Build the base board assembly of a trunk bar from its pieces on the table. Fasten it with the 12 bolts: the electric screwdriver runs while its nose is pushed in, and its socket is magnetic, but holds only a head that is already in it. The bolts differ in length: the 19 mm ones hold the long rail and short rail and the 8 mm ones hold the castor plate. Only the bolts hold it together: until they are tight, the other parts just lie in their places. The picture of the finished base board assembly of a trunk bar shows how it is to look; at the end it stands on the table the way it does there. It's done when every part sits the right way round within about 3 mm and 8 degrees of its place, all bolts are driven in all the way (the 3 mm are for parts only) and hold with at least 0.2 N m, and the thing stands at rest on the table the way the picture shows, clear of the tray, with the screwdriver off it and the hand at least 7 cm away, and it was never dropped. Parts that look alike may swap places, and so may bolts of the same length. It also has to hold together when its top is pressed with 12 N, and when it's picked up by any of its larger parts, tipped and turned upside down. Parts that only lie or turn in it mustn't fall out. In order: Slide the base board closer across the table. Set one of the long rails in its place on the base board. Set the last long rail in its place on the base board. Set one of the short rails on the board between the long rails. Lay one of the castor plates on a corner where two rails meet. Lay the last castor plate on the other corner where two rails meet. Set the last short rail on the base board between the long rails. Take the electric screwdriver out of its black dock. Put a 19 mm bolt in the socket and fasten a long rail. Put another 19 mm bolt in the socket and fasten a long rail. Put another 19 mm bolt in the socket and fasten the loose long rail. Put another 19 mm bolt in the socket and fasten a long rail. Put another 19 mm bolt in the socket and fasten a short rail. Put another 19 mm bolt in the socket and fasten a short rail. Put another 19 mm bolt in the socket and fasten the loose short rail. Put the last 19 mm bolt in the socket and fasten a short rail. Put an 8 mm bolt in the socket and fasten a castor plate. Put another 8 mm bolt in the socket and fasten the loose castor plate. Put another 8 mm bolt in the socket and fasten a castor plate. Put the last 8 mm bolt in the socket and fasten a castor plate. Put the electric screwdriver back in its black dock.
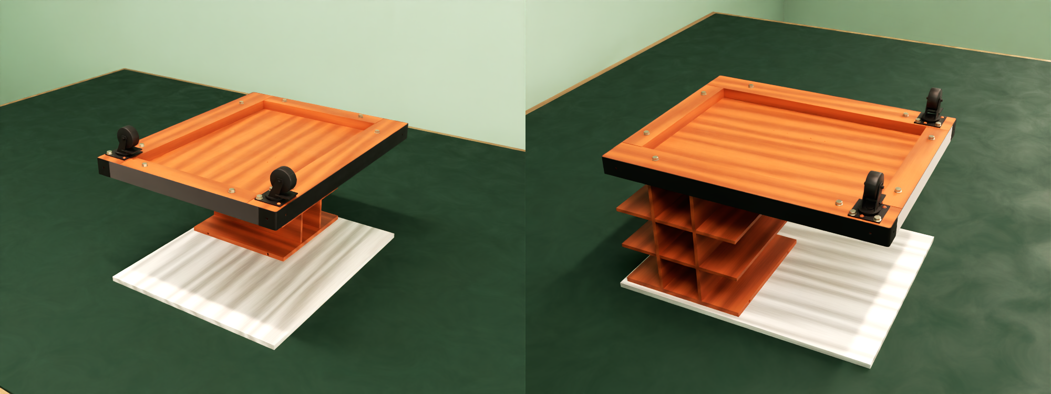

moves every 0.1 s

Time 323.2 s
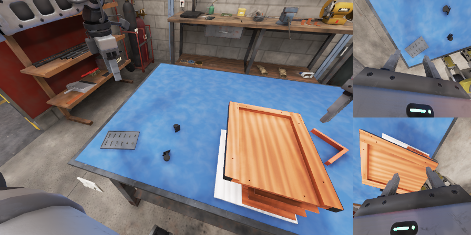C546 R590560298500600499531500405070e623527241 L447563367500600500559500419060e401517308 E522545

R505500494500502501500 L510500503500502501500 B500500563
R506500492501503500500 L512500504500502501500 B500500557
R508500490501503500500 L515500505500503500500 B500500549
R509500489500503500500 L516500505500503500500 B500500541
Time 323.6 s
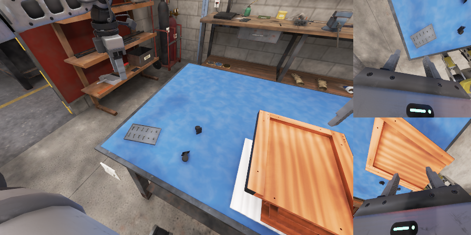C546 R593560294499600500527500404070e625527233 L452563368500600500555500417060e407516313 E522545

R509500488500504500500 L518500505500503500500 B500500532
R509500487500504500500 L520500506500504500500 B500500524
R510500486500504500500 L522500506500504500500 B500500514
R510500486500504500500 L522499505500504500500
